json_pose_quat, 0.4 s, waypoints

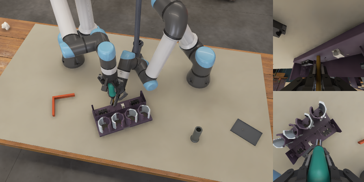R 377 -55 965, -3 0 -100, -9 -100 0, 36. L 373 -54 821, 72 -16 -68, 21 98 0, 9. Camera 1122 219 2011, -58 -11 -81, -19 98 0
{"right": {"position": [0.377, -0.055, 0.965], "rotation": [0.001, 0.999, -0.043, -0.013], "gripper": 0.036}, "left": {"position": [0.373, -0.054, 0.821], "rotation": [0.397, 0.098, 0.911, -0.045], "gripper": 0.009}}

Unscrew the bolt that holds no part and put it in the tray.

{"right": {"rotation": [0.000, 0.999, -0.046, -0.013], "gripper": 0.026}, "left": {"gripper": 0.000}}
